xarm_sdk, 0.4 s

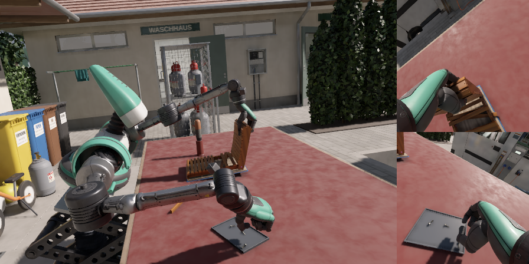R 556 -496 42, -8 30 -95, 97 25 0, 0, tips 18 36 107, 18 58 108, 6 44 74, -10 40 66, -22 40 59. L 691 -10 182, -41 -9 -91, -91 4 41, 0, tips 9 -35 122, 21 -51 122, 4 -50 121, -13 -53 120, -28 -68 109. Base. Camera 359 -1144 481, 12 97 -22, 99 -14 -9
right.set_servo_cartesian([555.8, -496.5, 42.3, -180.0, -18.1, 104.4])
right.set_gripper_position(2)
right.move_thumb(17.9, 35.6, 106.5)
right.move_index(18.3, 58.1, 107.6)
right.move_middle(6.1, 43.5, 74.1)
right.move_ring(-10.0, 40.1, 66.3)
right.move_little(-21.7, 39.5, 59.2)
left.set_servo_cartesian([691.2, -10.3, 182.3, 155.9, -5.7, -90.1])
left.set_gripper_position(0)
left.move_thumb(8.6, -35.5, 122.5)
left.move_index(20.6, -50.7, 122.4)
left.move_middle(4.4, -49.7, 120.8)
left.move_ring(-12.9, -53.1, 119.7)
left.move_little(-27.6, -68.0, 109.1)
base.move(0.0, 0.0, 0.0)

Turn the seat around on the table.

right.set_servo_cartesian([555.5, -496.5, 42.5, -180.0, -18.1, 104.4])
right.set_gripper_position(0)
right.move_thumb(17.9, 35.7, 106.5)
right.move_index(18.1, 58.0, 108.4)
right.move_middle(5.9, 44.0, 73.8)
right.move_ring(-10.0, 40.2, 65.6)
right.move_little(-21.6, 39.5, 59.2)
left.set_servo_cartesian([690.8, -10.1, 183.5, 155.8, -5.4, -90.2])
left.set_gripper_position(5)
left.move_thumb(16.7, -71.5, 104.4)
left.move_index(20.1, -41.2, 118.8)
left.move_middle(5.6, -34.6, 109.9)
left.move_ring(-13.0, -53.2, 119.5)
left.move_little(-27.1, -67.8, 109.0)
base.move(0.1, 0.0, 0.0)
